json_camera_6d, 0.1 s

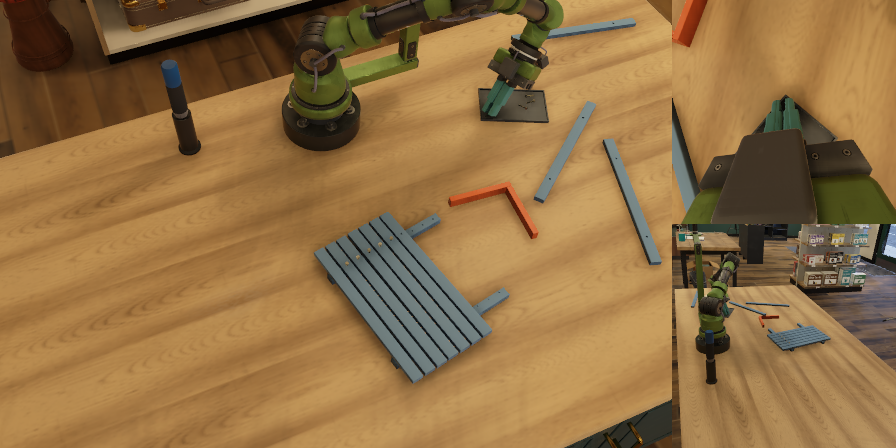R 339 -252 1580, -43 82 38, -72 -56 40, 6. Camera 1171, -1 -57 -82
{"arm": {"position": [0.339, -0.252, 1.580], "rotation": [-0.538, 0.101, -0.837, -0.724, -0.564, 0.398], "gripper": 0.006}}

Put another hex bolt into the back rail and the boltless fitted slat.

{"arm": {"position": [0.339, -0.252, 1.580], "rotation": [-0.538, 0.100, -0.837, -0.724, -0.564, 0.398], "gripper": 0.000}}
